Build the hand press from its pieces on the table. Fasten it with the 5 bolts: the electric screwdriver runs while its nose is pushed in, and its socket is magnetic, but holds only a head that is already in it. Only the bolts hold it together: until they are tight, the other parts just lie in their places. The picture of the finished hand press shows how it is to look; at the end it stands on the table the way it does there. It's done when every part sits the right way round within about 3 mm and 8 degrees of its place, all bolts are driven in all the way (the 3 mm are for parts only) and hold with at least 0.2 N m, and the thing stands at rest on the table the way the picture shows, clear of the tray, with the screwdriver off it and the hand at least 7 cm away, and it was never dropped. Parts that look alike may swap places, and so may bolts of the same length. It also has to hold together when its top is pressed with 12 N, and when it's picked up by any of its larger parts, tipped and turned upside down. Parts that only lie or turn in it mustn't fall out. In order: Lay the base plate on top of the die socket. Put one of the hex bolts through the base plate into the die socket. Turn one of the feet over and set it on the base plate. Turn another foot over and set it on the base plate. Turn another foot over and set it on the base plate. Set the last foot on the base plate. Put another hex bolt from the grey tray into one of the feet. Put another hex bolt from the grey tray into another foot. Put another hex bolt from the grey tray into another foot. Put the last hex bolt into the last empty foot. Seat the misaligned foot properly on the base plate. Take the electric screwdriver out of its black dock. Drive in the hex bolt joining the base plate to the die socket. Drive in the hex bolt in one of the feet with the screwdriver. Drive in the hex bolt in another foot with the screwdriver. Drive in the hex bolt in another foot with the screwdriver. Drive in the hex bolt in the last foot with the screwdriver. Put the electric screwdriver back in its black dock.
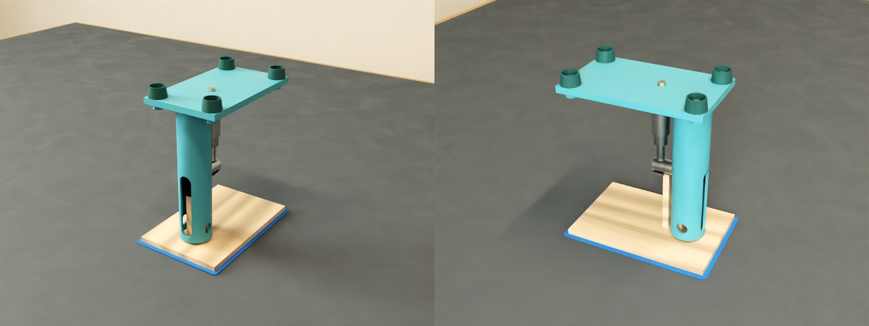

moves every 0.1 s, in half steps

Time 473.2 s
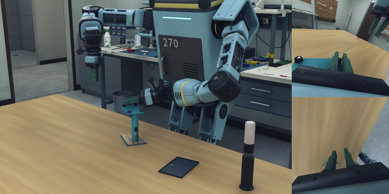C516 R438609707500600500526500597024e426535780 L473623669402520500500499600013e575592612

hold
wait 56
L500494500
L503486500
L514478498
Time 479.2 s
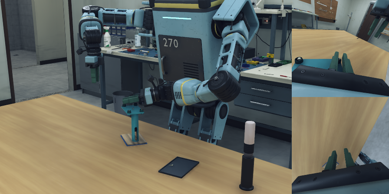C516 R438609707500600500526500597024e426535780 L473622669402520500500499600013e575592611

L530474498
L545470497501496498500
L556466493501492496503e527488481
L555464471500482493500
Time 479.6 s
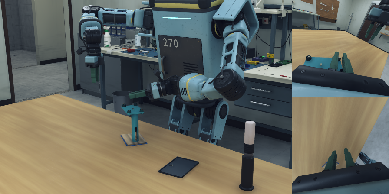C516 R438609707500600500526500597024e426535780 L482615668402522497497498600014e580589608

L544464443501470486504
L533468424502460481500
L524474413504454478500
L520482412507450478500e486488495
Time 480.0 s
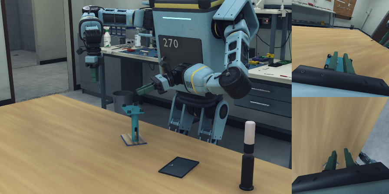C516 R438609707500600500526500597024e426535780 L490609656408532477475499597018e583587605

L517486415510450477500
L516490424511450479500
L516492427513448480503
L518496431515448481500
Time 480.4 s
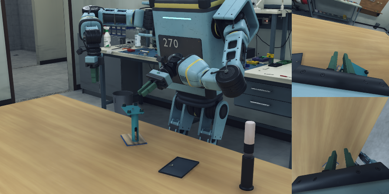C516 R438609707500600500526500597024e426535780 L494606637432550447438498579020e579585605

L518498433517448481500
L519502436519448482500
L518506441519450485500e478496506
L518508443521452489500e473452479
